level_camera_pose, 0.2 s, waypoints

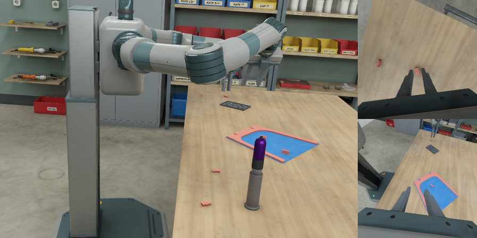R 294 334 1447, -7 80 59, 99 0 12, 46. L 320 585 2294, 0 100 0, 88 0 48, 27. Base. Camera 632, 2 33 94, 100 -6 0
R574583612493580559599500512046 L580646823500600500588500548027 B500500500

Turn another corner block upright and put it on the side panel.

L580649823500600500587500548027
